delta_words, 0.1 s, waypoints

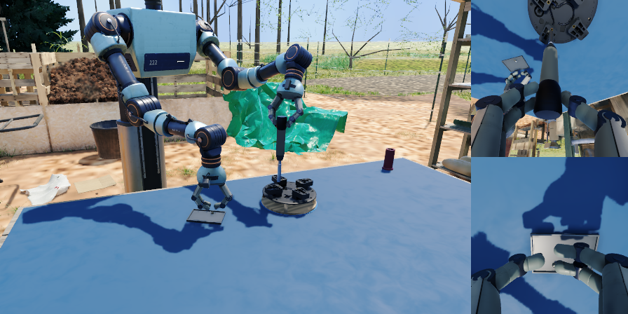R -73 483 926, 0 100 0, -100 0 10, 11, tips 0 -14 129, 12 13 131, -12 14 131. L 154 232 1051, -25 86 -45, 87 0 -49, 26, tips 0 22 145, 12 -22 146, -12 -21 146. Base. Camera 1289, 0 32 95, 100 0 0

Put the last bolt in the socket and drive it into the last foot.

R right 1 up 1 away 1 open 1t500500500i500500500m500500500 L right 27 up 15 away 19 ccw 10 close 14t500479492i500517494m500519492
